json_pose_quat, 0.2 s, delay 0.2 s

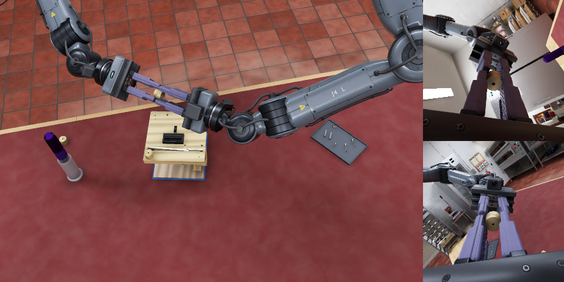R 400 -22 345, 1 100 -1, 87 -1 -50, 22. L 401 4 345, 1 -100 1, 69 0 -72, 22. Base. Camera 874 406 1078, -47 -28 -84, -46 89 -4
{"right": {"position": [0.400, -0.022, 0.345], "rotation": [0.609, -0.616, -0.352, -0.354], "gripper": 0.022}, "left": {"position": [0.401, 0.004, 0.345], "rotation": [0.270, 0.258, 0.654, -0.658], "gripper": 0.022}, "base": [0.000, 0.000, 0.000]}

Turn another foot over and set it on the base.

{"right": {"rotation": [0.608, -0.617, -0.351, -0.355], "gripper": 0.000}, "left": {"rotation": [0.267, 0.261, 0.653, -0.659], "gripper": 0.038}}
